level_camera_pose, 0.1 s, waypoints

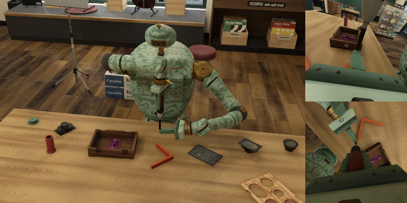R 43 840 1420, 0 100 0, -45 0 -89, 31. L 55 993 1416, -96 24 16, 17 0 99, 0. Base. Camera 1089, 0 50 87, 100 -1 0
R511710605500600500455500411031 L514748604404524516517500599000 B500500500

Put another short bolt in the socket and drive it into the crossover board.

R511710605500600500454500411021 L514748604404523517517499599000
